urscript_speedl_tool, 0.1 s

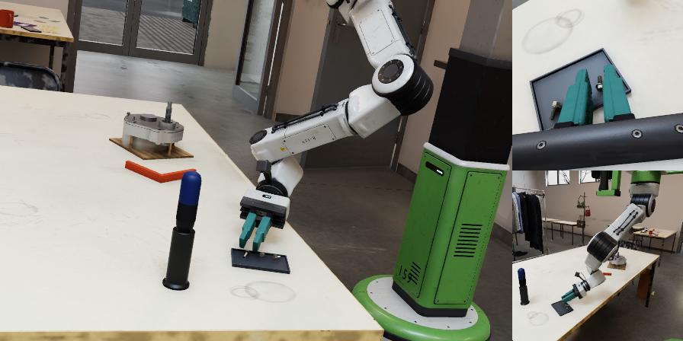R 76 521 1333, -24 47 -85, -96 0 27, 17. Base. Camera 553, 5 27 96, 99 -17 0

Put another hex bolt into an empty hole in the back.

speedl(in_tool([-0.005, 0.000, 0.001, 0.00, 0.00, 0.00]), a=5)
rq_move(209)
set_base([0.000, 0.000, 0.00])
